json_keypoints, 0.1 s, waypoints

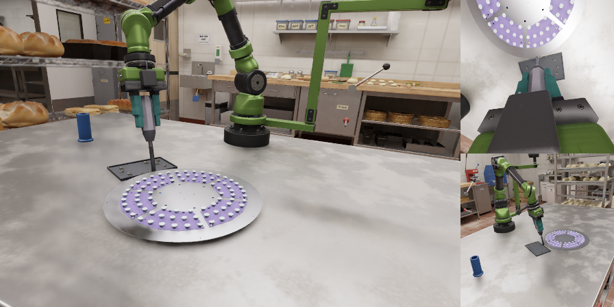R 415 -110 127, 10 19 -98, 88 -48 0, 30. Camera 933 319 263, -88 -36 -30, -39 92 5
{"arm": {"points": [402.8, -132.8, 244.3, 392.5, -98.4, 127.0, 436.7, -122.6, 126.9]}}

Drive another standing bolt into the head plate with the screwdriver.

{"arm": {"points": [400.8, -131.7, 257.5, 403.8, -105.8, 140.0, 421.4, -115.7, 140.0]}}
